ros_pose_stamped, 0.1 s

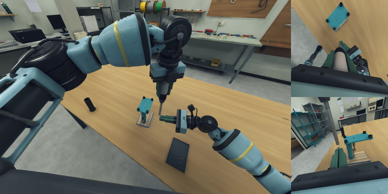R 480 -46 160, 17 97 -16, 98 -17 -1, 2. L 484 -31 336, -1 0 -100, 37 -93 -1, 32. Base. Camera 176 9 598, 72 8 -69, 11 -99 0
right_pose: {position: {x: 0.4800, y: -0.0459, z: 0.1604}, orientation: {x: -0.586, y: -0.487, z: -0.494, w: 0.418}}
right_gripper: {position: 0.0018}
left_pose: {position: {x: 0.4845, y: -0.0312, z: 0.3356}, orientation: {x: -0.982, y: -0.190, z: 0.004, w: 0.002}}
left_gripper: {position: 0.0321}
base: {forward: 0.0000, left: 0.0000, turn_left: 0.000}

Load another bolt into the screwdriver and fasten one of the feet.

right_pose: {position: {x: 0.4798, y: -0.0459, z: 0.1606}, orientation: {x: -0.586, y: -0.487, z: -0.494, w: 0.418}}
right_gripper: {position: 0.0000}
left_pose: {position: {x: 0.4821, y: -0.0341, z: 0.3346}, orientation: {x: -0.982, y: -0.190, z: 0.000, w: 0.002}}
left_gripper: {position: 0.0221}
